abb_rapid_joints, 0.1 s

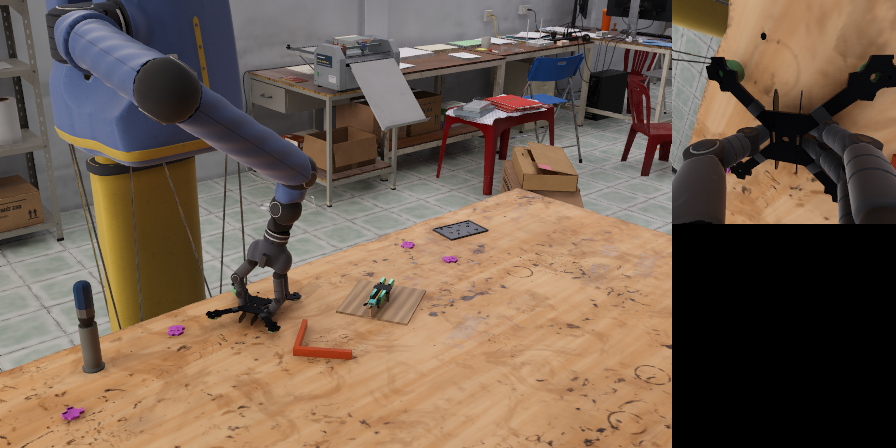R joints 89 10 -127 111 -68 -1 157, 502 -51 32, -19 -25 -95, 83 48 -29, 38, tips 0 -29 176, 15 30 178, -15 33 178. Torso joints 808. Base. Camera 1829 -928 893, -70 60 -38, 65 76 0
MoveAbsJ [89.0,10.0,-127.0,111.2,-68.1,-1.5,157.3], vmax, fine, tool0;
g_MoveTo 37.6;
Set_thumb [0.0,-28.9,176.0];
Set_index [15.2,30.0,178.0];
Set_middle [-15.2,32.5,178.5];
Set_torso [807.7];
Set_base [0.0,0.0,0.0];

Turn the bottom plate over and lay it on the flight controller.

MoveAbsJ [89.2,10.9,-127.0,113.2,-67.1,-5.1,158.6], vmax, fine, tool0;
g_MoveTo 67.3;
Set_thumb [0.0,-41.8,176.0];
Set_index [15.2,45.3,178.0];
Set_middle [-15.2,44.9,177.5];
